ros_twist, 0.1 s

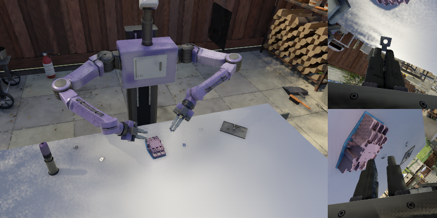R 479 -121 99, -14 79 -60, -73 33 60, 19. L 525 16 158, 48 -70 -53, 62 70 -36, 7. Base. Camera 1320 -309 958, -74 25 -62, 29 96 4

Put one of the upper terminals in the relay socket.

right_twist: {linear: {x: 0.005, y: -0.161, z: -0.045}, angular: {x: -0.51, y: -0.68, z: 0.62}}
right_gripper: {position: 0.019}
left_twist: {linear: {x: -0.017, y: -0.080, z: -0.063}, angular: {x: 0.66, y: 0.58, z: 0.71}}
left_gripper: {position: 0.000}
cmd_vel: {linear: {x: 0.000, y: 0.000}, angular: {z: 0.00}}
